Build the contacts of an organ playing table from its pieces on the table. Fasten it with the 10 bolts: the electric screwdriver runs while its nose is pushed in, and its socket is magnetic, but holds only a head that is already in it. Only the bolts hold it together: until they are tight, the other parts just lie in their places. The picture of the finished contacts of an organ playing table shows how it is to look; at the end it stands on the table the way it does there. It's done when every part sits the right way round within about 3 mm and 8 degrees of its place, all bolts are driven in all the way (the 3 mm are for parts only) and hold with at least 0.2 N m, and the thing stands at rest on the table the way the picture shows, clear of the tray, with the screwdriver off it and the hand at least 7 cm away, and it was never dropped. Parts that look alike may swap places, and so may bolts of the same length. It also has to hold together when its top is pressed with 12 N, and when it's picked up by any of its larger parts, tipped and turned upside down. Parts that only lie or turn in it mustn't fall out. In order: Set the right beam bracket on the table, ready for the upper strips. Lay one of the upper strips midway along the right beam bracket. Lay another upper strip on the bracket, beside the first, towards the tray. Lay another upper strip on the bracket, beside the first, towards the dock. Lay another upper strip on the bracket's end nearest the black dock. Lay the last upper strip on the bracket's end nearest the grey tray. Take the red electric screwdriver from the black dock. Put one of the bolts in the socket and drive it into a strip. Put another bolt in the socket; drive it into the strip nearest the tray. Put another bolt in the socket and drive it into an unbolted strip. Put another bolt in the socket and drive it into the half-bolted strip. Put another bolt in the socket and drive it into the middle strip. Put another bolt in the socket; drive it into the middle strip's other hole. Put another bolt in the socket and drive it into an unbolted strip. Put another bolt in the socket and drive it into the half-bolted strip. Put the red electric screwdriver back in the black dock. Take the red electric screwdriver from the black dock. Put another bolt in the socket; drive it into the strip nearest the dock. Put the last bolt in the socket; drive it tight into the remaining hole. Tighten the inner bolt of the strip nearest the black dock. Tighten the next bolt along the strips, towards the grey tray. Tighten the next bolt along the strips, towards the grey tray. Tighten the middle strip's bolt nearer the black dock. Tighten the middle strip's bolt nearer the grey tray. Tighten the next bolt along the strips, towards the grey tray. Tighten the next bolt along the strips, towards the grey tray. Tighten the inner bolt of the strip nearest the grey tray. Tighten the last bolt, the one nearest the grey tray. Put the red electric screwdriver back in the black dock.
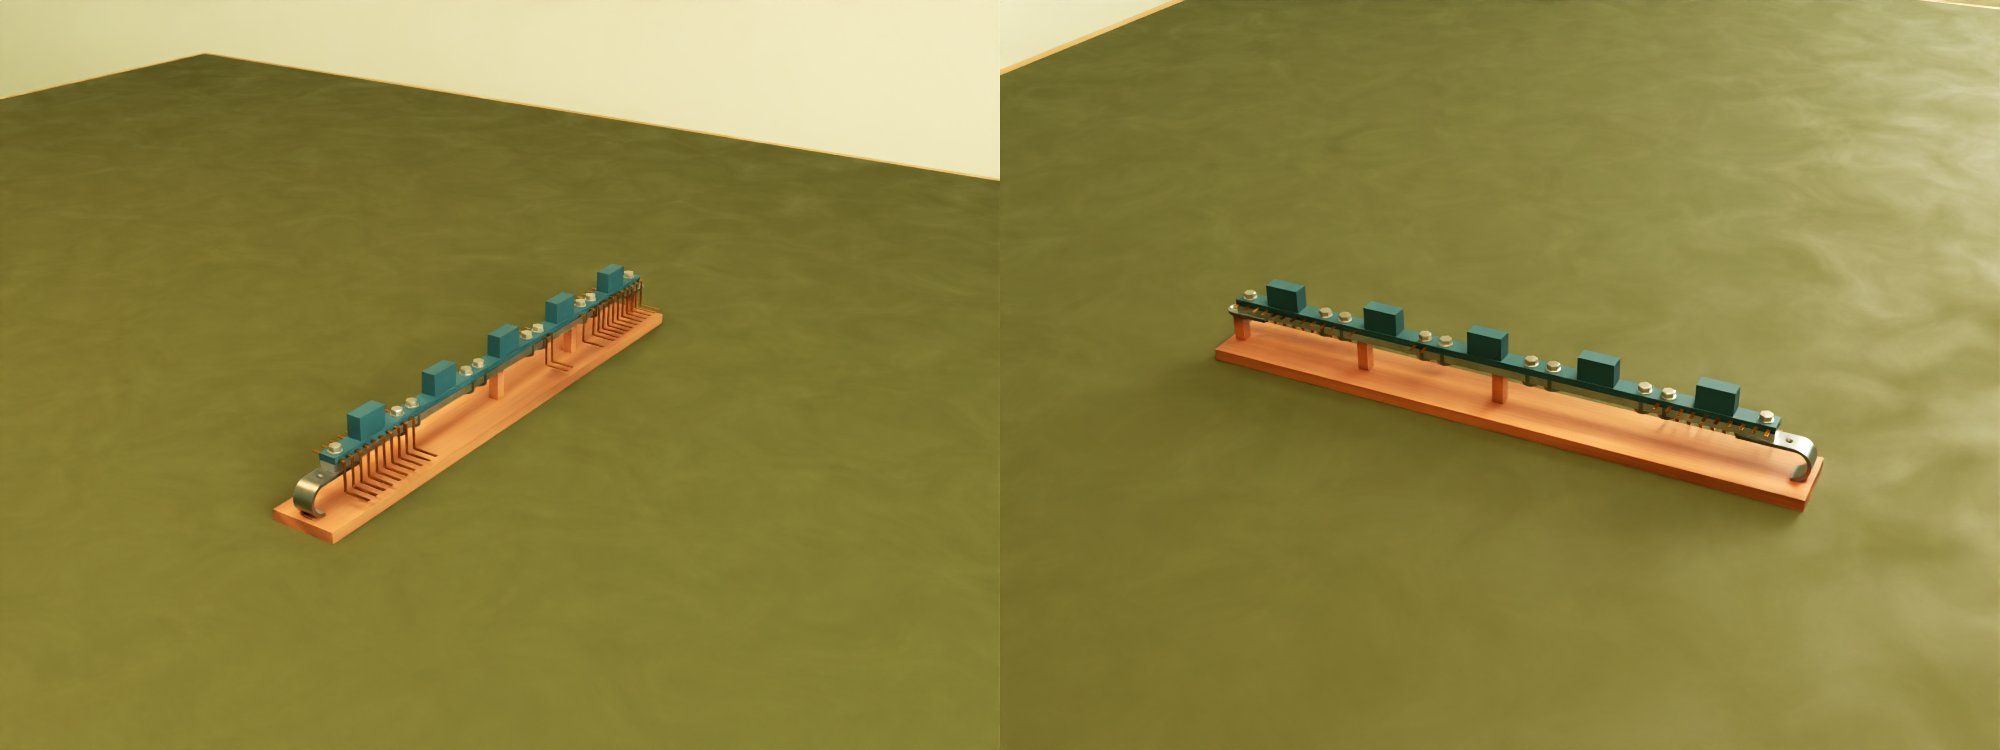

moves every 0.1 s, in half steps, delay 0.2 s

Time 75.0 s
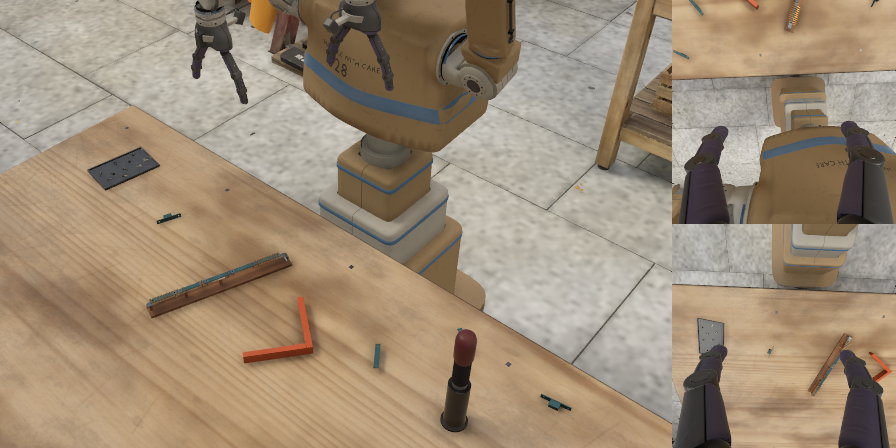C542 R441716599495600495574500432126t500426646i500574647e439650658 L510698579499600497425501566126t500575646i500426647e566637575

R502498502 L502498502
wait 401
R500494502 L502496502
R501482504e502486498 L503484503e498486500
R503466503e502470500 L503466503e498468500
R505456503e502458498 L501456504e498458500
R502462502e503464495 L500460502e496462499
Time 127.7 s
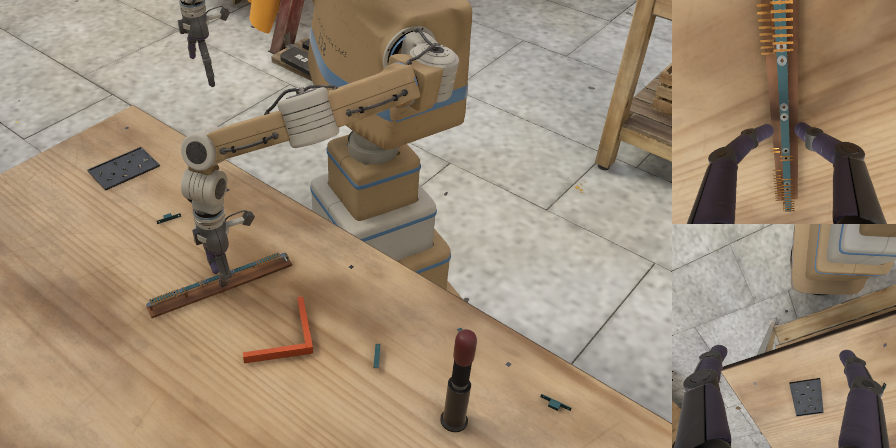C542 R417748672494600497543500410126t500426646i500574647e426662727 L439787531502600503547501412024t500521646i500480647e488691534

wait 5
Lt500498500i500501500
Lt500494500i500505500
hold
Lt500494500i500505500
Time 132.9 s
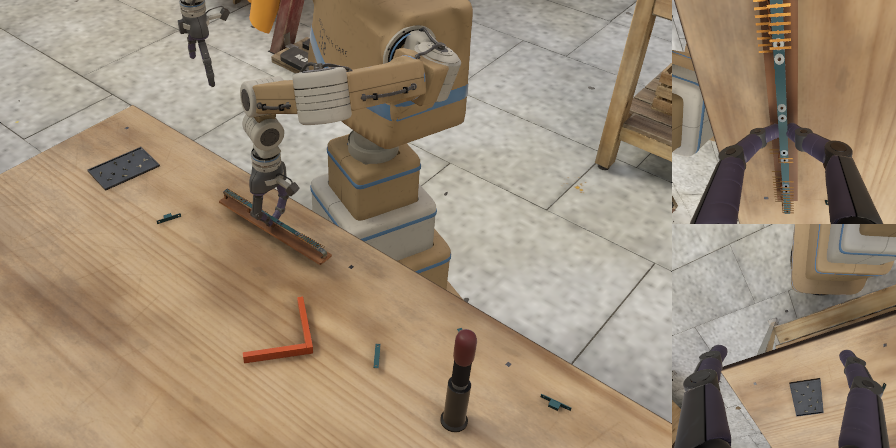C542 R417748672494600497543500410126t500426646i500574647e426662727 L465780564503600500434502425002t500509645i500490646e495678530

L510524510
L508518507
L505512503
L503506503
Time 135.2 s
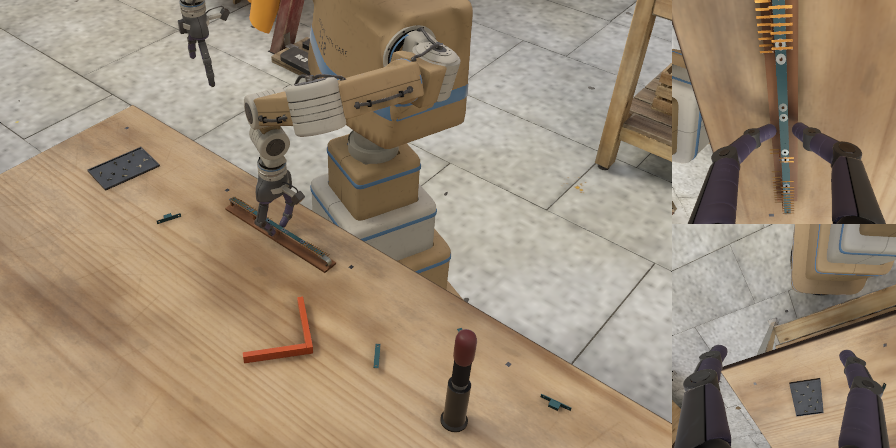C542 R417748672494600497543500410126t500426646i500574647e426662727 L467787567504600500434502425021t500519646i500482646e492684531

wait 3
L502492500e499490504
L502484500
L504470499
L504462499
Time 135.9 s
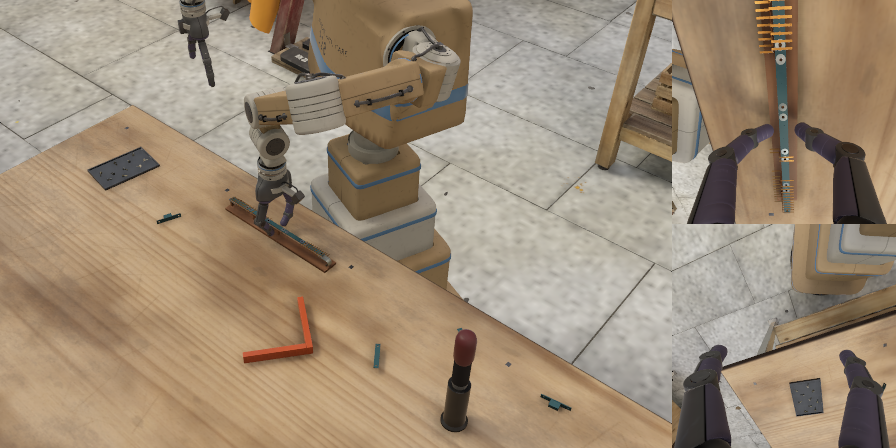C542 R417748672494600497543500410126t500426646i500574647e426662727 L467787567503600499434502425024t500521646i500480646e492684532

L502464500
L502474500
L502484500
hold
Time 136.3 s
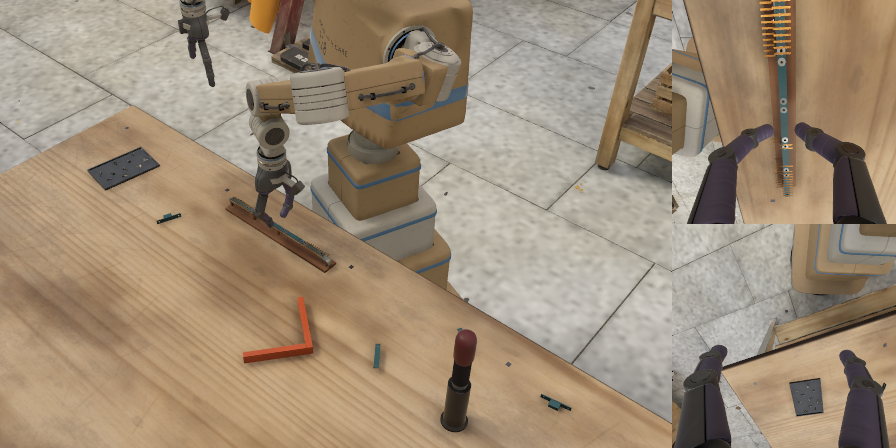C542 R417748672494600497543500410126t500426646i500574647e426662727 L467780567503600499434502425024t500521646i500480646e493679531

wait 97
L503498497
L511498485500498500500
L520496469500494500500
L533494444500488500500
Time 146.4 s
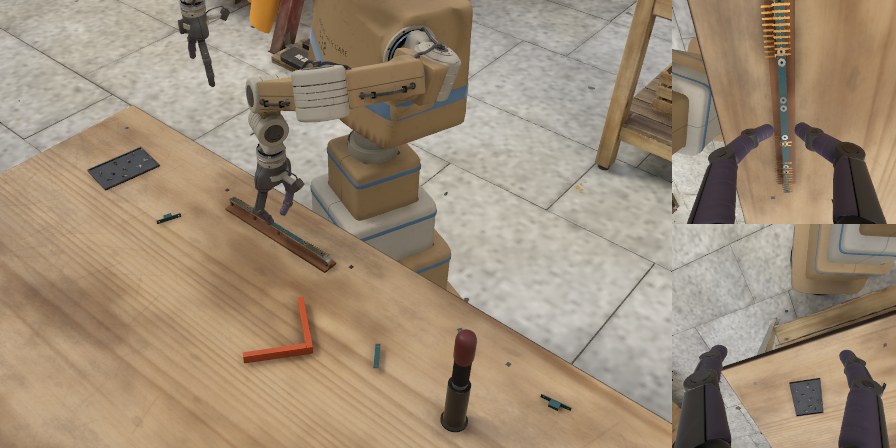C542 R417748672494600497543500410126t500426646i500574647e426662727 L467779567504600500434502425024t500521646i500480646e494678531

L543492425500484500500
L550492418500482500500
L552494415500482500500
L552494415498482500500
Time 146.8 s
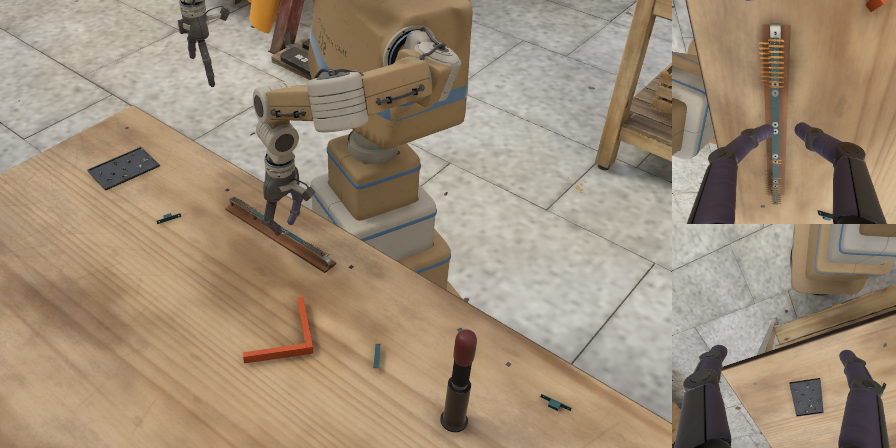C542 R417748672494600497543500410126t500426646i500574647e426662727 L473778556503600500440502420024t500521646i500480646e503677523

L553494413498480498500e587516457
Re501496496 L553492413500480498500
L555490413500480498500
L553488413498480500500
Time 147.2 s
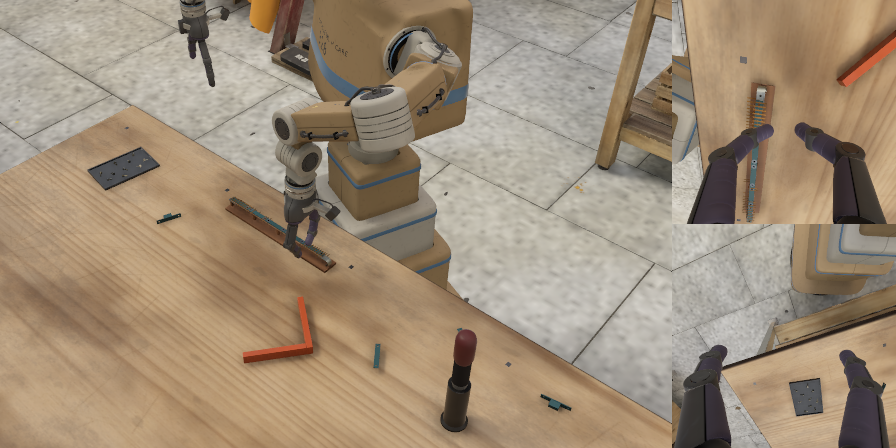C542 R417748672494600497543500410126t500426646i500574647e426662727 L484777538503600500451502413024t500521646i500480646e522679512

L553492413498480500500
L551492413498482500500
L553492413498480498500
L553490413498480498500
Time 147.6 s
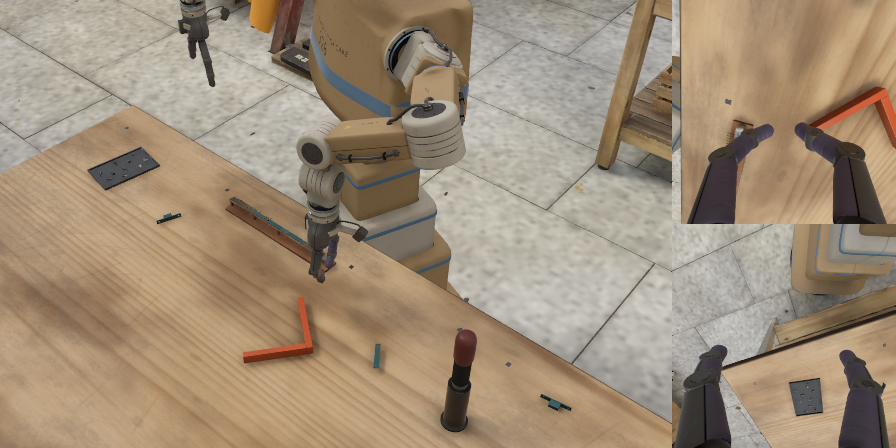C542 R417748672494600497543500410126t500426646i500574647e426661727 L495776520503600501465502406024t500521646i500480646e541683507

L551490413498480498500
L551490413498480498500
L550494418498482498500
L542504428498486500500
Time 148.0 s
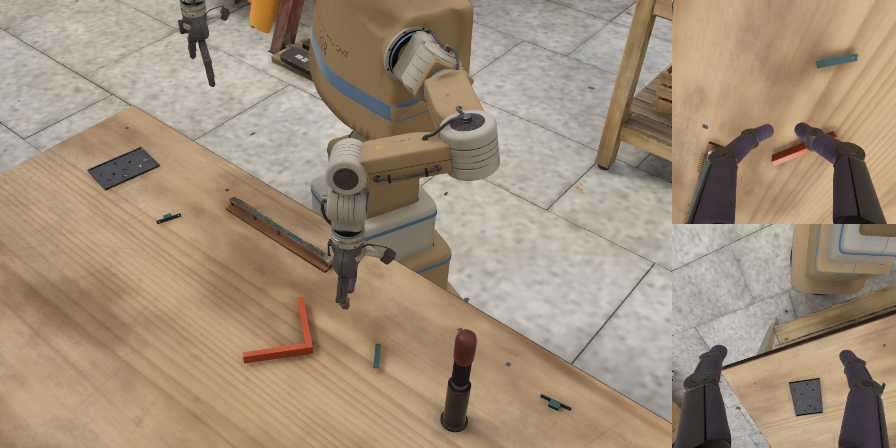C542 R417748672494600497543500410126t500426646i500574647e426661727 L506775502503600502478502402024t500520646i500480646e555688506

L534518440496490499500
L525532456496494499500
L518536468
L512528479
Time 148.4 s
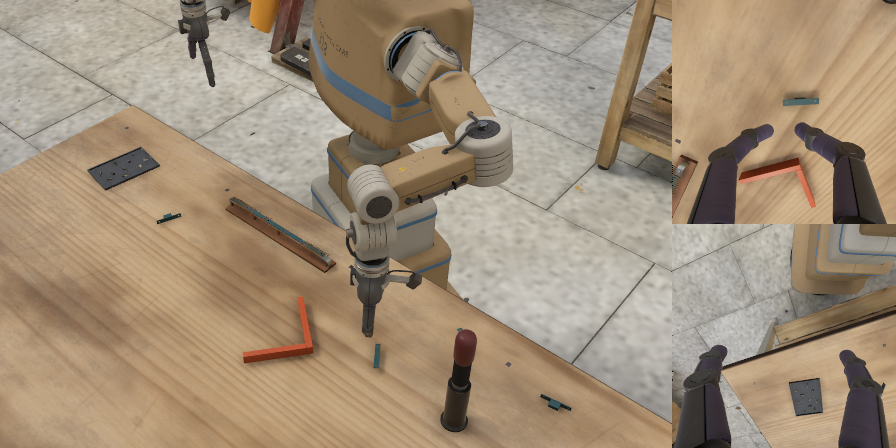C542 R417748672494600497543500410126t500426646i500574647e426661727 L515777486503600502489503401024t500520646i500480646e560691507

L506516489
L503504497
hold
L500496502
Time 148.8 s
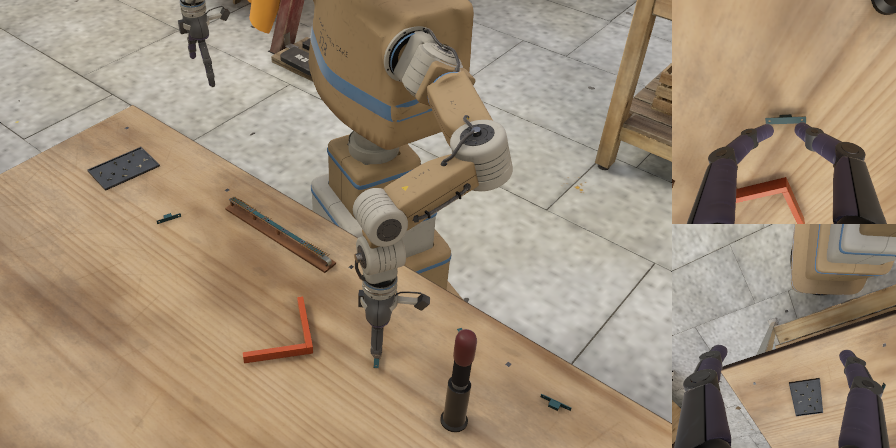C542 R417748672494600497543500410126t500426646i500574647e426661727 L518783481503600502490502401024t500520646i500480646e559692506

hold
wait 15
L501496504500502500500
L501498504500520500500
L500500502500542500500
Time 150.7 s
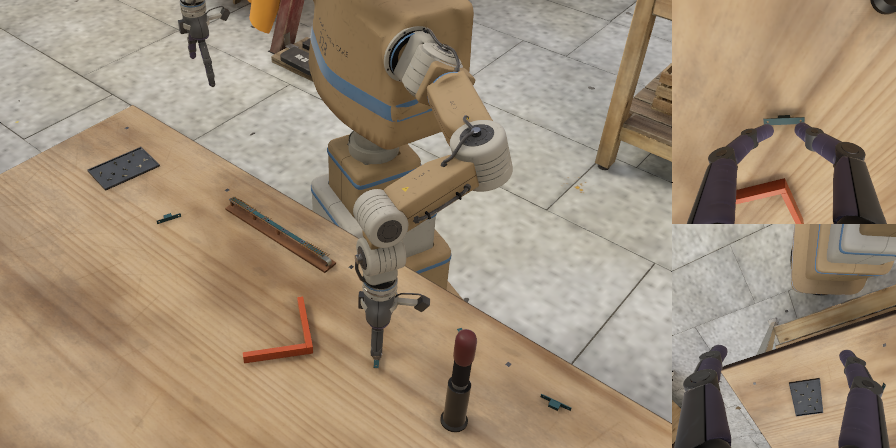C542 R417748672494600497543500410126t500426646i500574647e426661727 L518784481503600501490501401024t500520646i500480646e559693506

L500502502500566500500
L500502502500582500500
L500502502500588500500
L502502502498588500500
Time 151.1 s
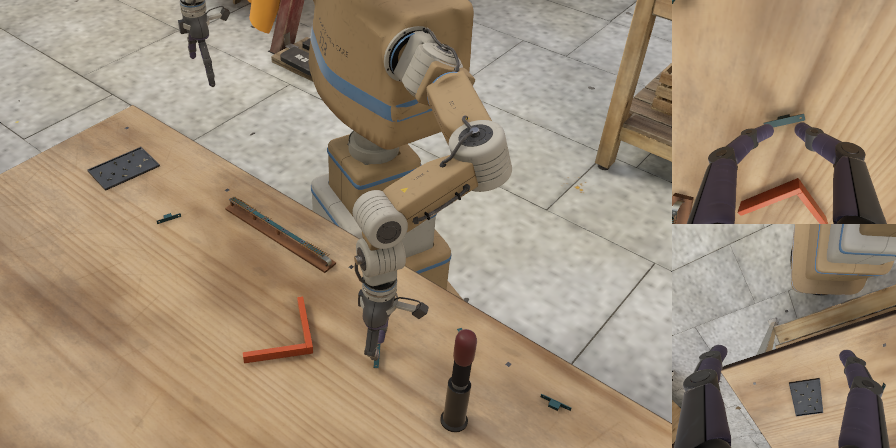C542 R417748672494600497543500410126t500426646i500574647e426661727 L518784480504600500463502407024t500520646i500480646e559693506

L503502503498588502500e500510500
L501502504500586500500
L500504502500586500500
L498504502500584500500
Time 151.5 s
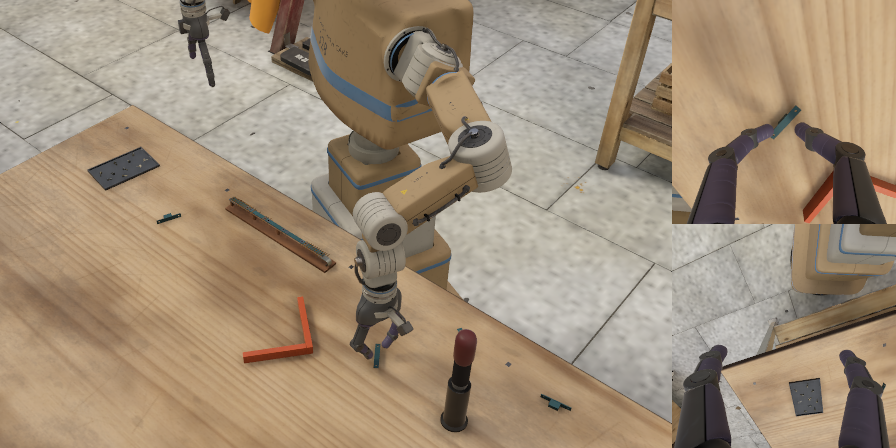C542 R417748672494600497543500410126t500426646i500574647e426661727 L518785480503600498415501447024t500520646i500480646e559693506

L501510504500566500500
L503516503500542500500
L504516501500520502500
L508512500
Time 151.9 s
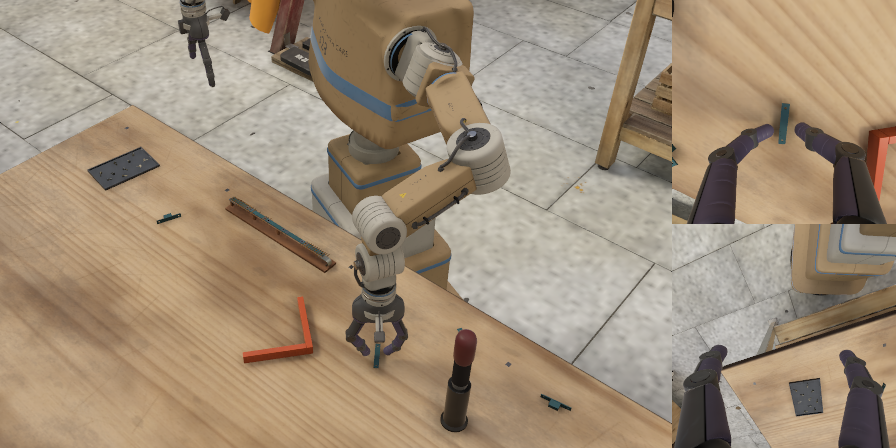C542 R417748672494600497543500410126t500426646i500574647e426661727 L517787479502600497400502501024t500520646i500480646e558694506

L513506501
L515500501
L515496501
L511492502
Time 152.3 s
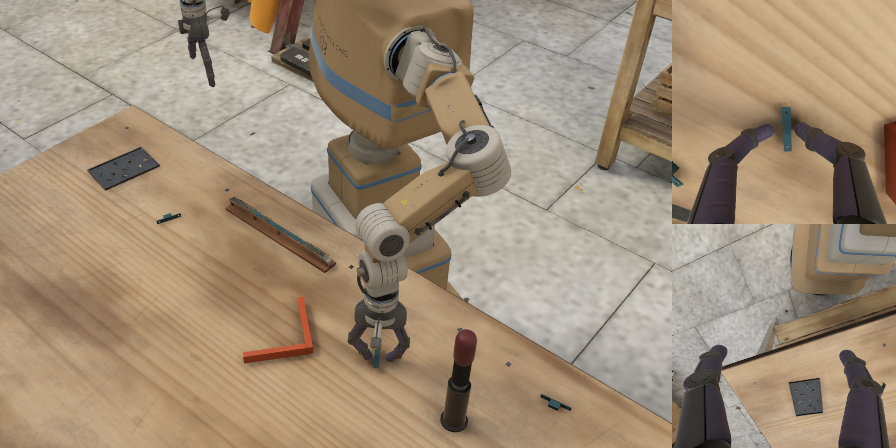C542 R417748672494600497543500410126t500426646i500574647e426661727 L518791479501600497401501510024t500520646i500480646e559695506

L507480503
L500468502
L497464503
L497470503
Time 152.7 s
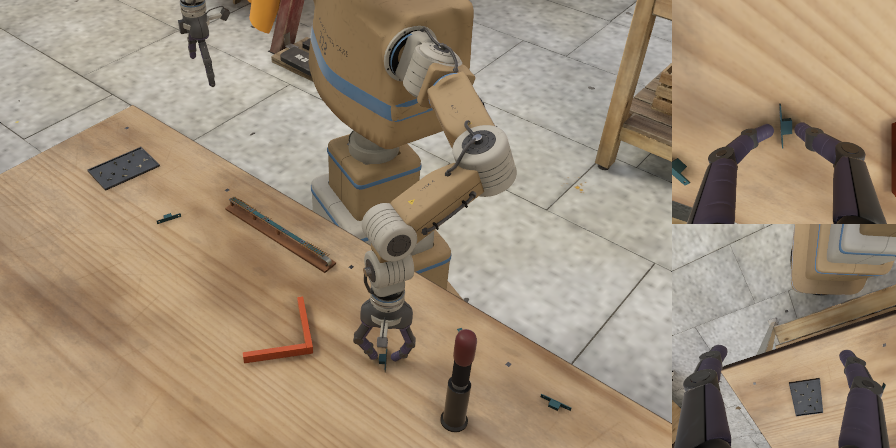C542 R417748672494600497543500410126t500426646i500574647e426661727 L520790479500600497400501510024t500520646i500480646e561695507

L498480502
hold
hold
hold
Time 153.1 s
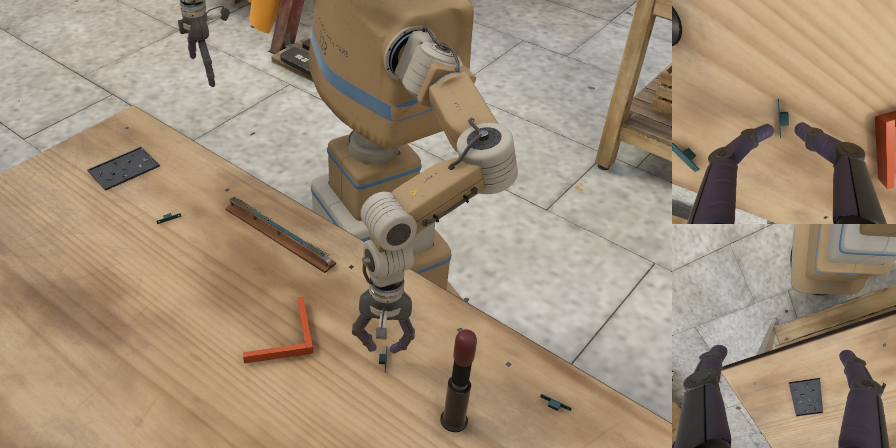C542 R417748672494600497543500410126t500426646i500574647e426661727 L519784479500600497400501510024t500520646i500480646e562694507

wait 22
L498498500
L490504492
L483510485
L480516484498500500500
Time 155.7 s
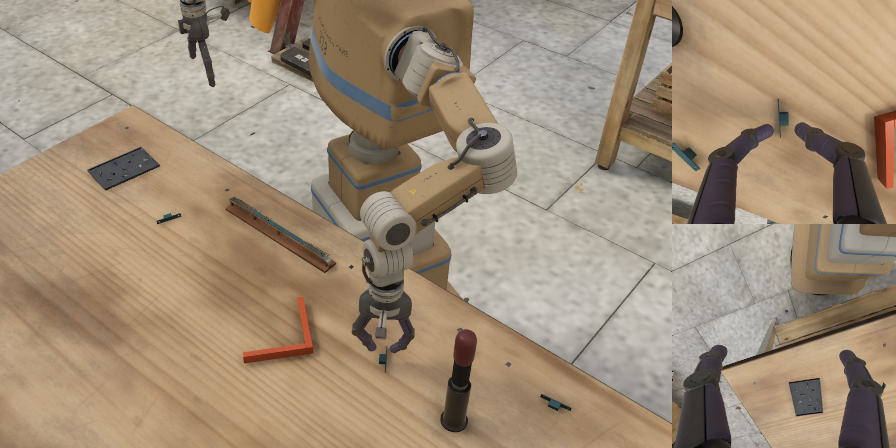C542 R417748672494600497543500410126t500426646i500574647e426661727 L519784479501600497400501510024t500520646i500480646e561694507

L483516485
L492514491
L502510498
L508506500
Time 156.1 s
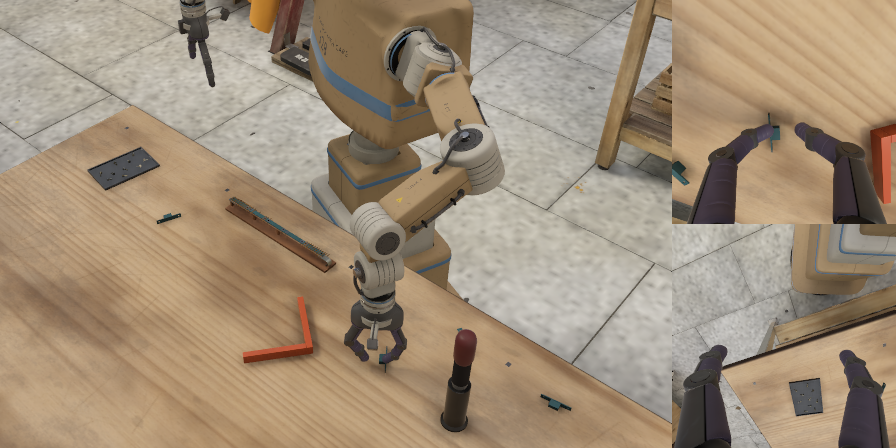C542 R417748672494600497543500410126t500426646i500574647e426661727 L515788475501600497400501510024t500520646i500480646e555694506

L513502501
L516504501i500497501
L518504500i500495502
L524504499
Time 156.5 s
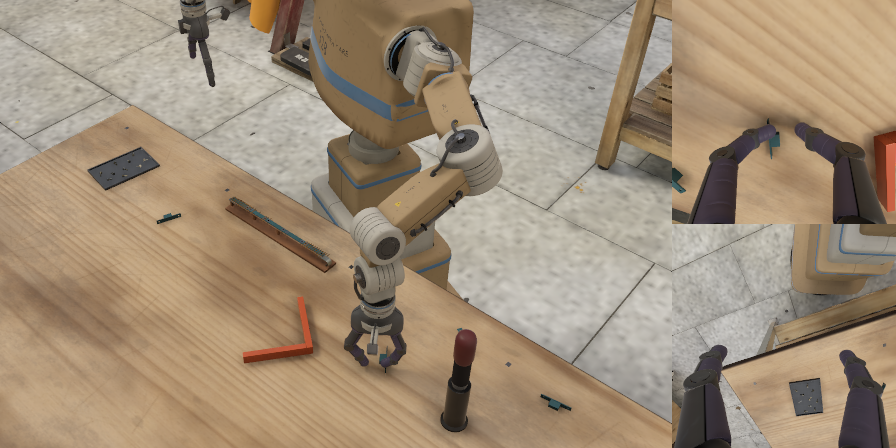C542 R417748672494600497543500409126t500426646i500574647e426661727 L516789474501600496400501510021t500520646i500483645e555694506

L527498502i500499501
L521496514
L515496521i500501500
L507498523
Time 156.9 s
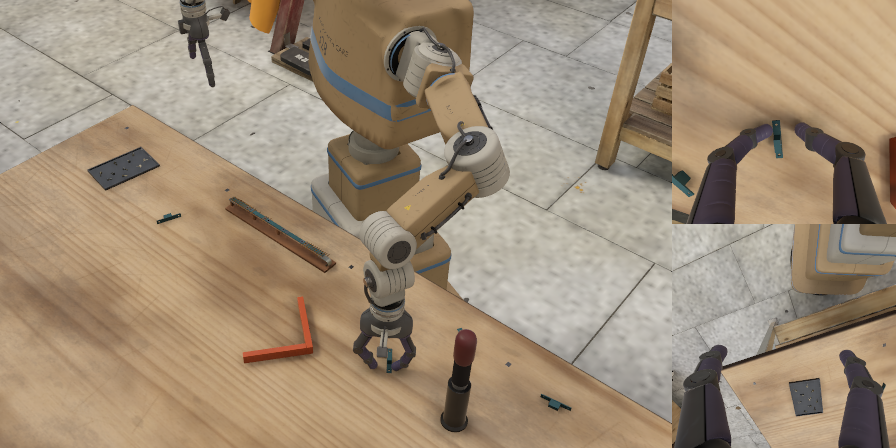C542 R417748672494600497543500410126t500426646i500574647e426661727 L521791474501600496400501510025t500521646i500479647e558695506

L505498522
hold
L501496506
L501496504
